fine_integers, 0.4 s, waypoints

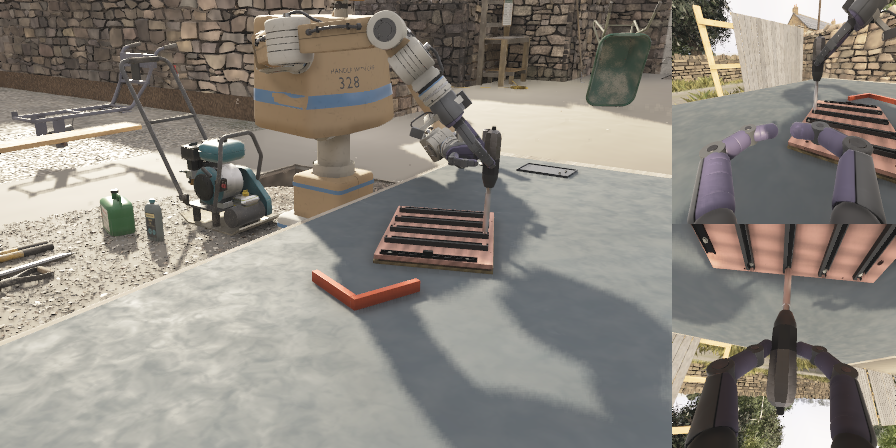R 632 -334 936, 61 25 -75, -42 91 -3, 22, tips 0 -20 146, 0 19 145. L 523 -113 868, 77 -64 0, -64 -77 0, 12, tips 0 15 130, 0 -14 130. Base. Camera 1091 -1410 1196, -57 75 -33, 79 61 0
63201,-33415,93595,-5383,23718,1556,2246,0,-1993,14617,0,1913,14457,52295,-11251,86845,18256,-6506,18185,1189,0,1465,12959,0,-1383,13032,0,0,0

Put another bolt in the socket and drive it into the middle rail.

63229,-33362,93231,-5384,23707,1556,710,0,1297,12921,0,-2490,11649,52286,-11235,86858,18254,-6505,18186,1211,0,1507,12962,0,-1402,13001,-1,1,0
